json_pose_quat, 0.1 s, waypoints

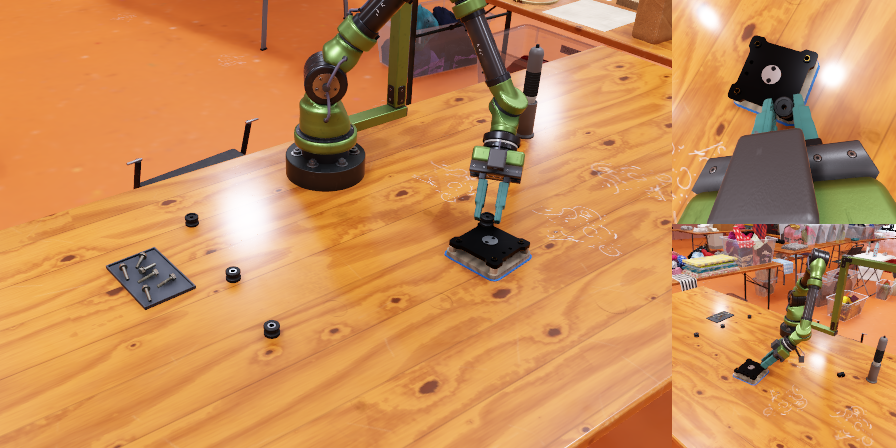R 379 101 50, 42 -55 -72, -80 -60 0, 25. Camera 1199 -852 815, -68 50 -54, 59 81 1
{"arm": {"position": [0.379, 0.101, 0.050], "rotation": [0.166, 0.831, -0.412, 0.335], "gripper": 0.025}}

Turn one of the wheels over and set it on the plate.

{"arm": {"position": [0.377, 0.099, 0.048], "rotation": [0.162, 0.834, -0.409, 0.332], "gripper": 0.000}}
